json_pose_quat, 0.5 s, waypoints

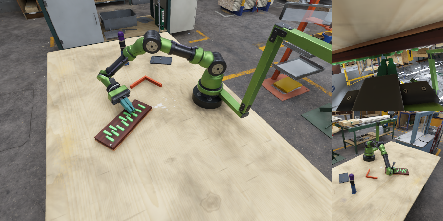R 421 -30 814, -32 86 -39, -94 -34 0, 6. Camera 520 583 1430, -29 -63 -72, -91 41 1
{"arm": {"position": [0.421, -0.030, 0.814], "rotation": [0.315, -0.682, 0.478, 0.455], "gripper": 0.006}}

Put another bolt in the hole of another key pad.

{"arm": {"position": [0.422, -0.035, 0.813], "rotation": [0.355, -0.643, 0.448, 0.510], "gripper": 0.000}}
